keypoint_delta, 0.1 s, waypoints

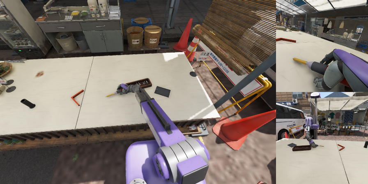R -184 868 638, -55 83 -6, -50 -27 82, 45, tips 15 18 122, 21 78 123, 4 77 123, -12 77 120, -28 81 107. Base. Head -5 54. Camera 1653, 0 81 59, 100 0 0

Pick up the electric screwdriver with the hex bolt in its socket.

R499501501498498501503502495t500500500i500498500m500499500r500499500l500498500 B500499500
